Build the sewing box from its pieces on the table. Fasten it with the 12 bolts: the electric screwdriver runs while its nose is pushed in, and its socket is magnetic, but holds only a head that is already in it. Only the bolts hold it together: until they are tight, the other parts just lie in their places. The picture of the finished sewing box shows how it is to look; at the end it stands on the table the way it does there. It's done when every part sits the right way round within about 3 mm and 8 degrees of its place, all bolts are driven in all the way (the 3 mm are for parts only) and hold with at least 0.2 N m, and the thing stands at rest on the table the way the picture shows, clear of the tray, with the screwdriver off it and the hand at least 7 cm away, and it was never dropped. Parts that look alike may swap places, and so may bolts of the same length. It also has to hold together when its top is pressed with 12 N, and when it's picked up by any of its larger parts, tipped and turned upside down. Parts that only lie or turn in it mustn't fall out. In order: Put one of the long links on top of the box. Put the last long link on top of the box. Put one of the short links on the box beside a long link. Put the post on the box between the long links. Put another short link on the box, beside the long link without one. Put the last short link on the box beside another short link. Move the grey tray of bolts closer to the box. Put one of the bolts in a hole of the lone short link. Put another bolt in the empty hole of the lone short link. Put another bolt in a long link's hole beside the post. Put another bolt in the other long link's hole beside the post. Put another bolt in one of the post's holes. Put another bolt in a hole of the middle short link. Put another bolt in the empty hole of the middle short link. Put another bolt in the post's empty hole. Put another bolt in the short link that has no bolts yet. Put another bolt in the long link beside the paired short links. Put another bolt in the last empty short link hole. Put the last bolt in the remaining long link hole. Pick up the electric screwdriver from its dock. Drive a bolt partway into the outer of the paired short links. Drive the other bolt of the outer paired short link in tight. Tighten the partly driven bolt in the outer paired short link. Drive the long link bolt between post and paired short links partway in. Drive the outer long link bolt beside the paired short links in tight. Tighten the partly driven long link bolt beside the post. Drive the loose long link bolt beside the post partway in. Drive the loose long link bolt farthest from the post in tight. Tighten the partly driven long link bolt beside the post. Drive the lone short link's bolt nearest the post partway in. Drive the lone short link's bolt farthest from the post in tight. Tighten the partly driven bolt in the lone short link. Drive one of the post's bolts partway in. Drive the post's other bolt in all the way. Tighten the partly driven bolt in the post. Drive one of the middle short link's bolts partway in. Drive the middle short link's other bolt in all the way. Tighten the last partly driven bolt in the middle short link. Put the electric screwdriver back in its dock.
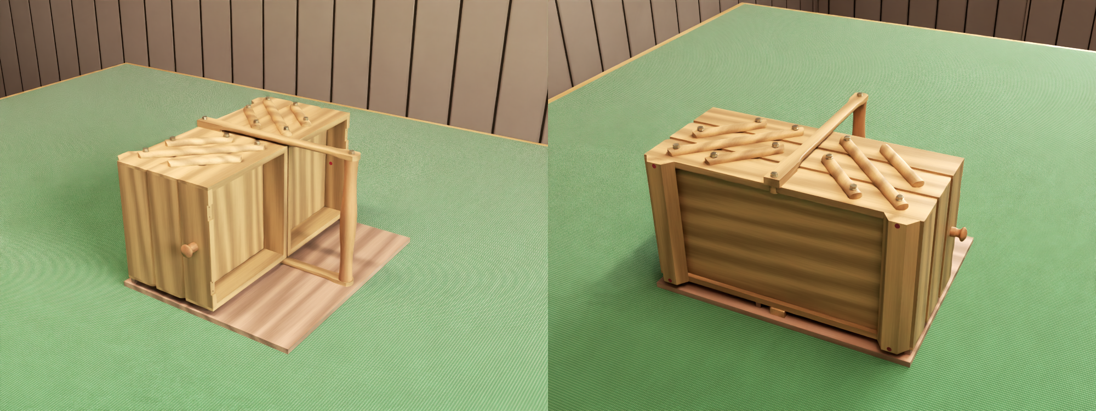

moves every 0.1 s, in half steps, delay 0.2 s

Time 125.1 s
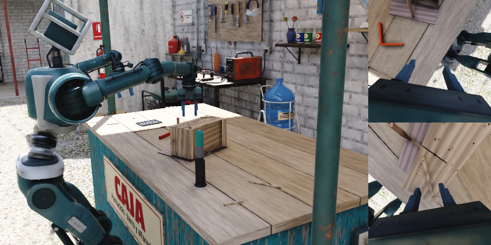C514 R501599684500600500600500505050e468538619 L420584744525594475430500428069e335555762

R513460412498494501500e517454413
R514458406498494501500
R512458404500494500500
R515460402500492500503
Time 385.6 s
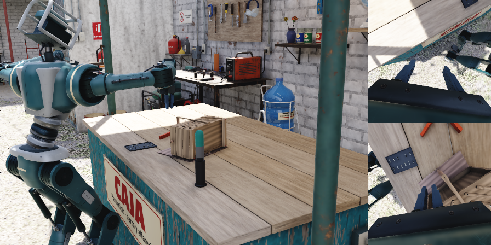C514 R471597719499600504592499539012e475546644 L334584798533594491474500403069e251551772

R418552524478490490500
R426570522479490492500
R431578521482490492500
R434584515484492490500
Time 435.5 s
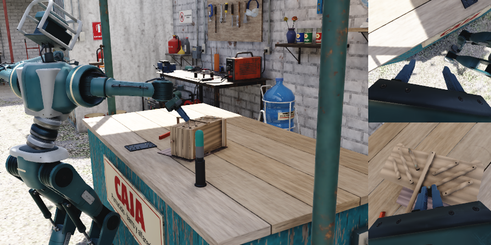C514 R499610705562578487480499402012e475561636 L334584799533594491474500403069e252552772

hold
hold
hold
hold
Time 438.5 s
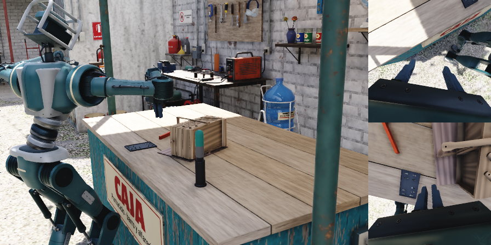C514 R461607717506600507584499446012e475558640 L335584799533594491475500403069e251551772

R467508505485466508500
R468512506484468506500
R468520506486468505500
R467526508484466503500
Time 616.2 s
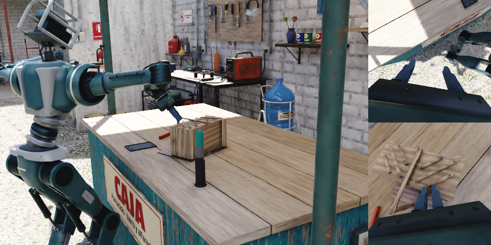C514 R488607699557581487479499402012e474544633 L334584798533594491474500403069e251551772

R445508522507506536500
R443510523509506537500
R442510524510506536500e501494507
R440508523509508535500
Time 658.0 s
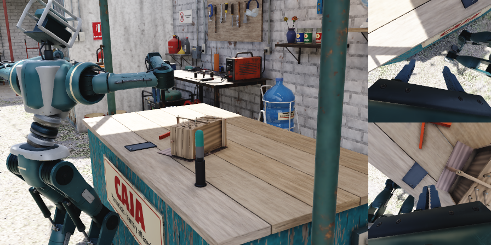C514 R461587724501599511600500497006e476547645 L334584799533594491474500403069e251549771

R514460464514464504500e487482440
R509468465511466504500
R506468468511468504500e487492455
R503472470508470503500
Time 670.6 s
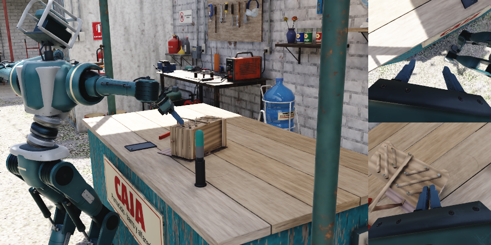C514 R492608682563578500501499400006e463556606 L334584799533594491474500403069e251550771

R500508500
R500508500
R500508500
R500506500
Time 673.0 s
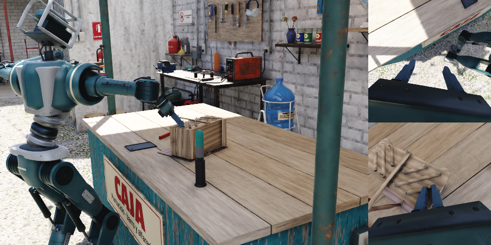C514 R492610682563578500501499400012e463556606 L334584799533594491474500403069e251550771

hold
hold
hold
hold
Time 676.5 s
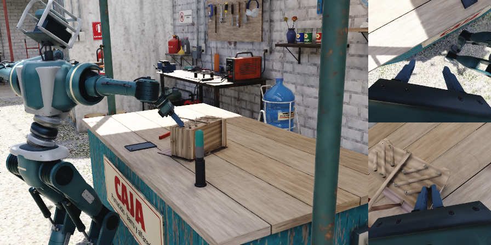C514 R492610682563578500501499400012e463556606 L334584799533594491474500403069e251550771

R468450512500502518500
R458456518501504528500
R452470524499506535500
R447486528499508538500
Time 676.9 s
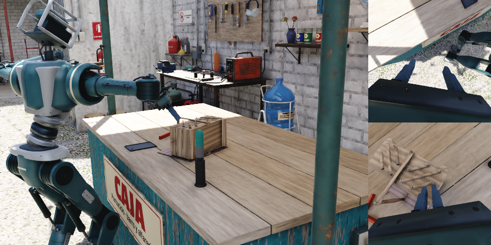C514 R486601685553585499500499400012e464555608 L334584798533594491474500403069e251550772

R444494527500508537500
R441500527503510537500
R443502529503512537500
R441502530502514536500
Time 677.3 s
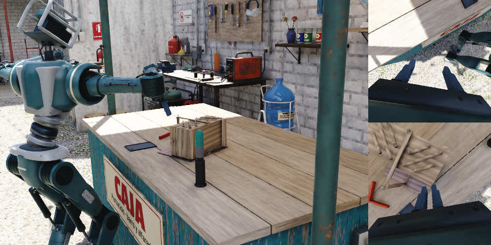C514 R474598690529596497494499400012e468552615 L334584799533594491474500403069e251550772

R441502530503516534500
R440502531505520533500
R441502536506522532500e508488525
R441502536507524529500
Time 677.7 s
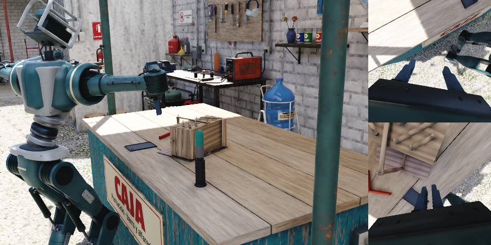C514 R462598697504600498482499402012e471550622 L334584798533594491474500403069e251550772

R441500536508526527500
R441500536508528525500
R444498536508528522500
R448498540509530519500
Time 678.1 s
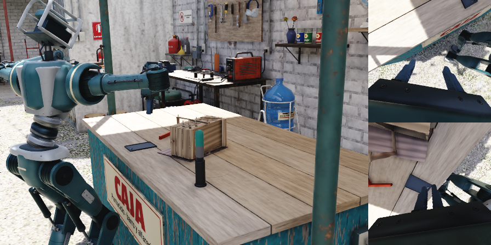C514 R450598705485599504464499407012e472548626 L334584798533594491474500403069e251550772

R453498544509534516500
R457498545509536513500
R459500547508534512500
R461516547508534509500e507494529
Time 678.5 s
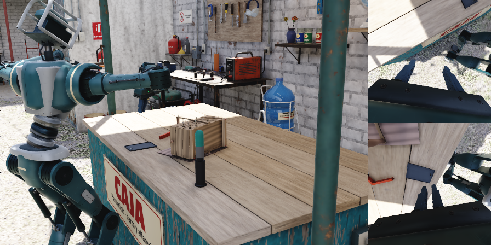C514 R440598714476596515443499418012e474548631 L334584799533594491474500403069e251550772

R463534543507534508500
R467562529505530506500
R472584514504522505500
R481572503503512500500
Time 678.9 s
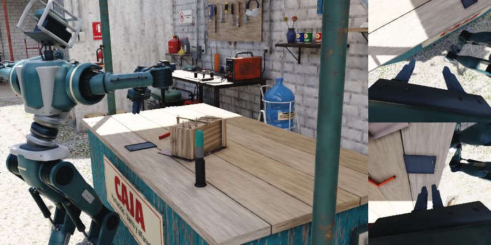C514 R433605722476594525425498433012e475548637 L334584799533594491474500403069e251550771

R490544498
R495524497500502500500
R496520498
R496520498500502500500
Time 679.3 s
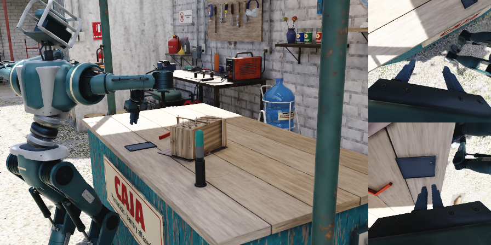C514 R430616723477593527422498438012e475552639 L334584798533594491474500403069e251550771

R492522499e499532498
R493522498e496564490 Le500502500
R499520498500502500500e491578484
R500522497e488570484
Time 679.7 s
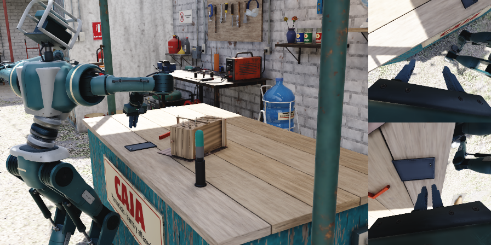C514 R429620722477593527421498438012e475559639 L334584799533594491475500403069e251551772

R496530495500504500500e487568488
R493534498502504499500e482574489
R490544498501506502500e475580487
R489552496501506502500e473574487
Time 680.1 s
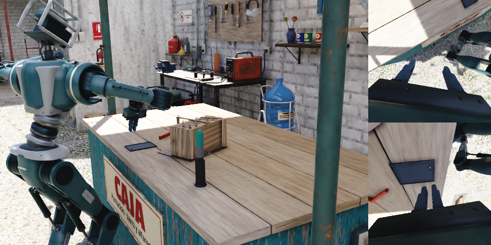C514 R428625722478593528420499440012e472574636 L334584799533594491474500403069e251550771

R489554496500506500500e474560488
R489560499500504500500
R492560499500504500500
R496550498
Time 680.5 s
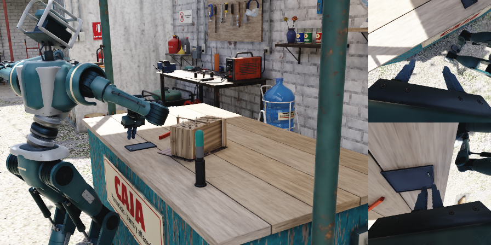C514 R426637721478593529417498444012e467587634 L334584799533594491475500403069e251550772

R499532498
R500520500
R501514502
R505510503
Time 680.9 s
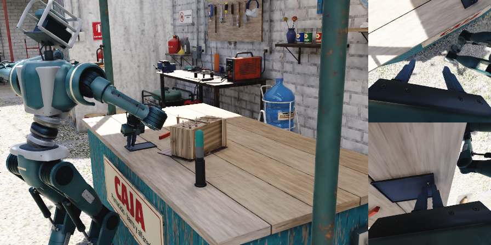C514 R426645721478593530417498444012e466590634 L334584798533594491474500403069e251550772

R507504505
R508500506
R510500505
R508500503
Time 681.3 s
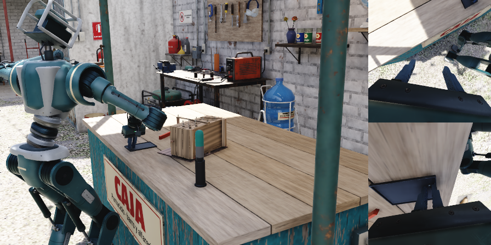C514 R427646722478593530417498444012e466590634 L334584798533594491474500403069e251550771

R507496502
R503490500500496500500
R499484498500490500500
R496482495500480500500
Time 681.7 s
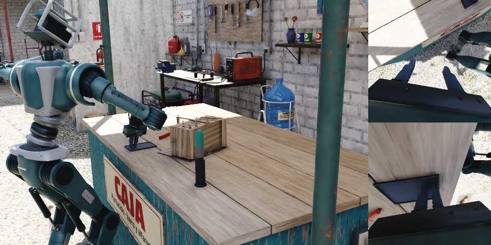C514 R428645723478593529417498444012e466589634 L334584799533594491474500403069e251550771

R496482495500474500500
R496486495500478500500
R497492497500484500500
R499496498
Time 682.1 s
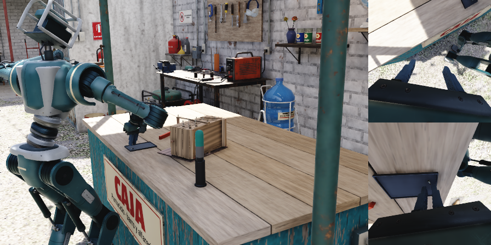C514 R427642722474593526427498432012e467588635 L334584799533594491474500403069e251550771

hold
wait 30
R500502500503498503500
R500504500507498508500
R500506500512498514500
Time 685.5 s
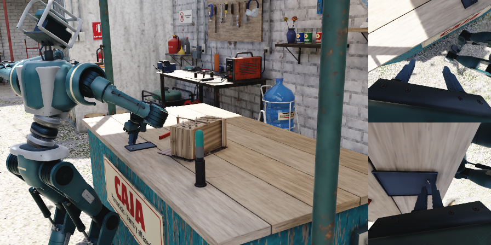C514 R427641722473593525429498429012e467587635 L334584799533594491474500403069e251550771

R500508500520496520500
R500510500524494524500
R502510499525494526500
R503508500523496523500
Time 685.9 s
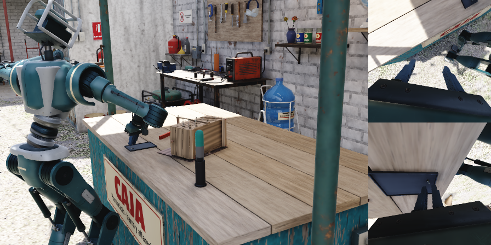C514 R427643722462586534431498427012e466585628 L334584799533594491474500403069e251550771

R503510500514498517500
R501512502508500509500
R498514501504500505500
R498510501
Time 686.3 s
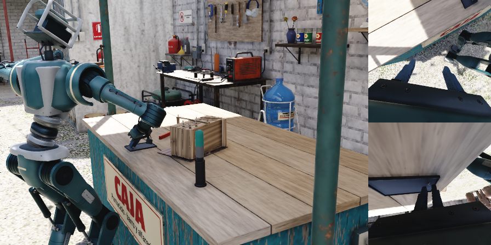C514 R427644721449574544434498425012e465585624 L334584798533594491474500403069e251550771

R500506500
hold
hold
R500500500500500500488
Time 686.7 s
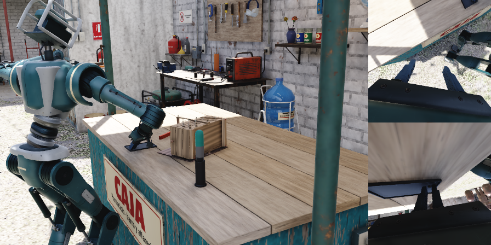C514 R427646722448573545434499425012e465585624 L334584799533594491474500403069e251550771

hold
hold
hold
hold
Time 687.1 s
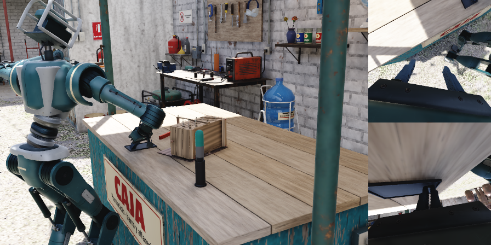C514 R427646722448573545434499425006e465585624 L334584799533594491474500403069e251550771

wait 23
R500494500
R502482499
R507464499497496497500
R519442497495488494500
R533430495492480491500
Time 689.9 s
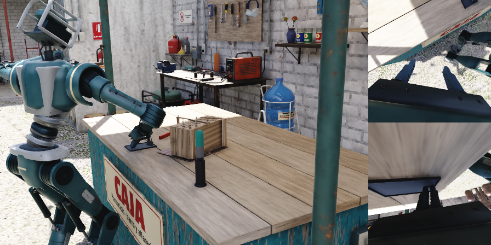C514 R428642721449574544434499425006e465584624 L334584798533594491474500403069e251550772

R547430490491474487500
R555432490488470484500
R556434488490468482500
R553434488490466482500
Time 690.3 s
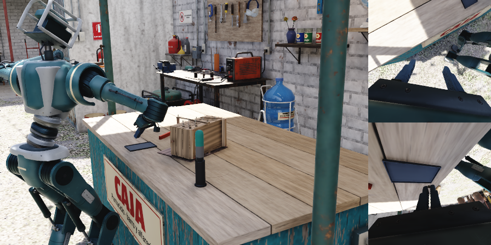C514 R436628720449581530448499415006e469578627 L334584798533594491474500403069e251550772

R555434487491466481500
R559434488493466480500
R560438490493468480500
R559446491494468478500
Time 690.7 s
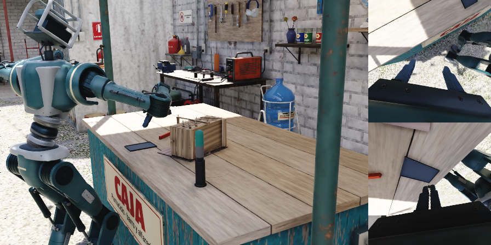C514 R448614717456589513470499405006e471575633 L334584799533594491474500403069e251550772

R560454493496468477500
R560462493497466479500
R563472493497466479500
R562482491500466479500e508470512
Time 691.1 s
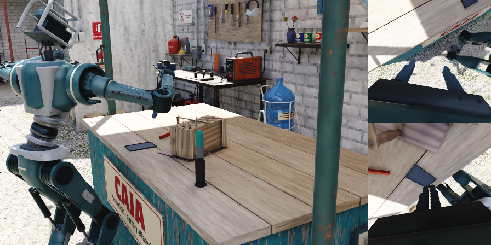C514 R460604715468595501493499400006e473572640 L334584799533594491474500403069e251550771

R560490493502468477500
R560494493504468478500
R559500494503468479500
R561502494506468479500
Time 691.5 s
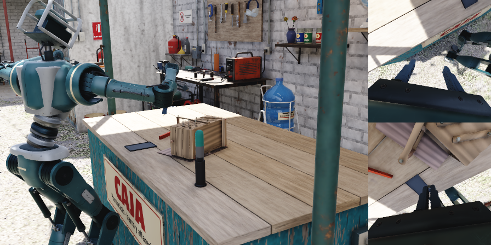C514 R472601713484599496518499402006e475567642 L334584798533594491475500403069e251550772

R563500496506468479500
R563498496508468479500
R561498497510466481500
R561500497510466481500
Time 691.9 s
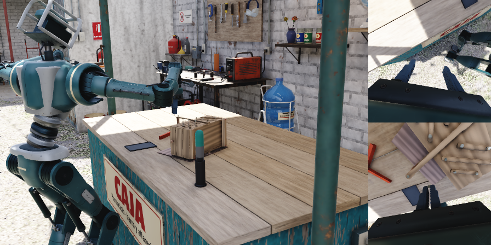C514 R485601712499600498540499408006e475566640 L334584799533594491474500403069e251550772

R562502499513468481500
R562500499513468481500
R560498498514468483500
R560498498515468484500
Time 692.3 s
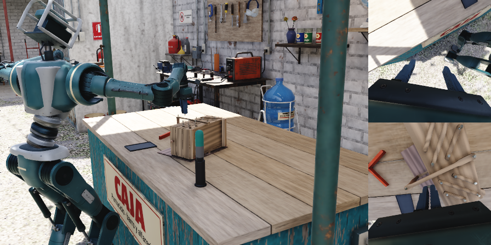C514 R498602711511599508561499421006e474565635 L334584799533594491474500403069e251550772

R560498498515466484500
R558496500517466486500
R557496501518468487500
R555496502518468487500
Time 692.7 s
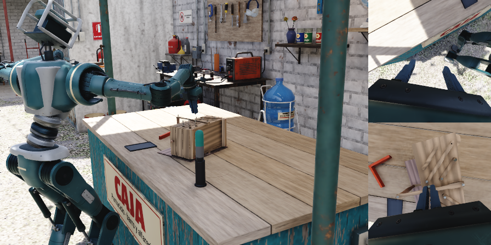C514 R510601710518596522578500437006e473563630 L334584798533594491474500403069e251550772

R554494501519466489500
R552494499519466489500
R554494501521468490500
R555494502520468493500
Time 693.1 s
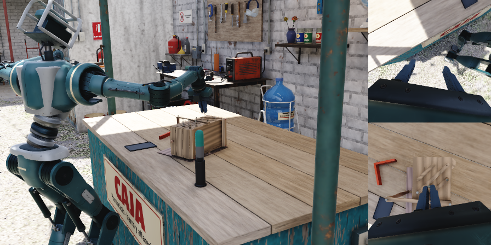C514 R521601710519590540591500458006e472563627 L334584799533594491474500403069e251550772

R554496501520468493500
R551500501519468494500
R547510499517470496500
R537518503516476497500
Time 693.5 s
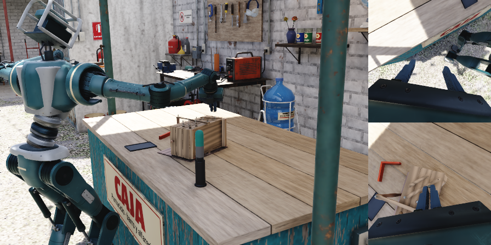C514 R533600709511582556598500479006e473565630 L334584798533594491474500403069e251550772

R518528503509488498500
R506526500
R500514500
R500504500500498500500
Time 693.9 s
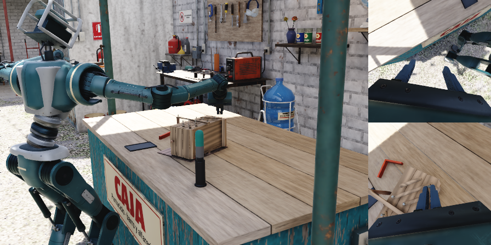C514 R538605710506578563600500490006e474568635 L334584799533594491474500403069e251550772

hold
R500500500500500500500
hold
hold
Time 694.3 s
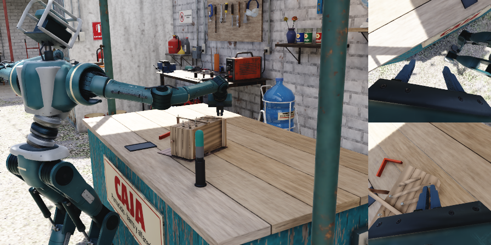C514 R538605710506578563600500491006e474568636 L334584799533594491474500403069e251550772

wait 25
R500500503
R501502507
R502504511
R502506511
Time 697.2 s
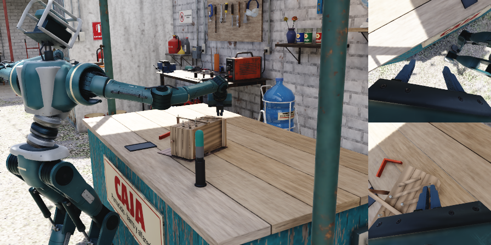C514 R538605710506578563600500491006e474568636 L334584798533594491474500403069e251550772

R502506511
R501506510
R501506507
R503506503
